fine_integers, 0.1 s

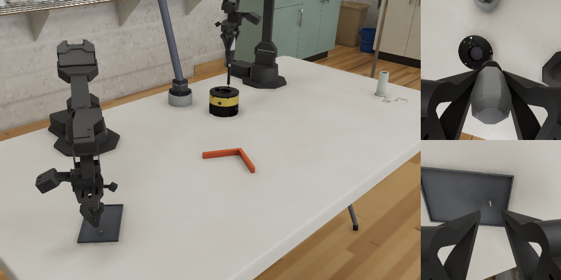R 504 -714 45, 0 0 -100, 85 -52 0, 30. L 163 114 245, 0 -1 -100, -45 90 -1, 33. Camera 1310 -1138 703, -63 63 -45, 70 71 2
50370,-71380,4532,27371,15371,62,2987,16260,11381,24507,-7182,30568,-113,3307

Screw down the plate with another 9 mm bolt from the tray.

50378,-71377,4549,27368,15371,65,2986,16260,11384,24374,-7175,30570,-111,2867
